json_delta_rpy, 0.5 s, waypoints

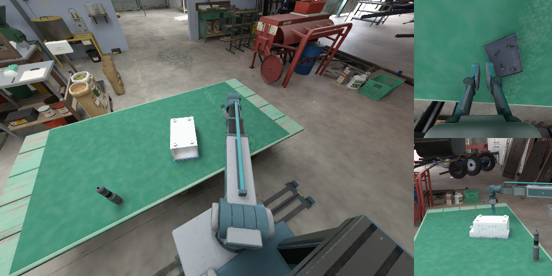R 591 -350 85, -3 5 -100, 6 -100 -5, 11. Base. Head -28 50. Camera 23 133 806, 57 -31 -76, -47 -88 0

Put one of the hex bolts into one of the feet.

{"arm": {"position": {"x": -40.0, "y": -50.5, "z": -46.5}, "rotation": {"roll": -3.2, "pitch": 10.2, "yaw": 25.0}}}
